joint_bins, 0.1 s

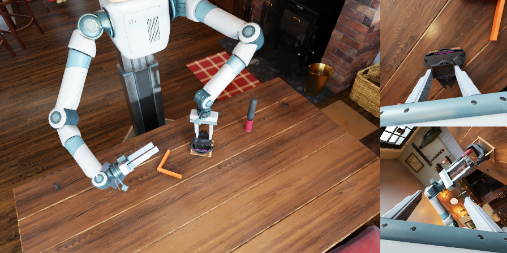R joints 34 41 -48 64 -24 84 29, 577 -202 228, -7 98 17, -75 6 -65, 114. L joints 90 19 -125 101 81 -56 44, 553 83 111, 2 1 -100, -65 -76 -2, 58. Torso joints 825. Base. Camera 1318 -409 1220, -58 31 -75, 49 87 -2

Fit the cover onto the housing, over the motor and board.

128 128 128 128 128 128 128 227 127 128 128 127 127 128 128 95 128 128 128 128
